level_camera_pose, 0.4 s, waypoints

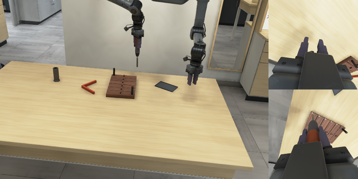R 59 620 1801, 5 100 -4, 53 -6 -85, 33. L 414 733 1471, 0 100 0, -92 0 -39, 30. Base. Camera 893, 3 48 88, 100 -6 0
R515655700505600496553494415033 L603683618500600500408500461030 B500500500

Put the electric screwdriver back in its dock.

R516653699500600500553500415000
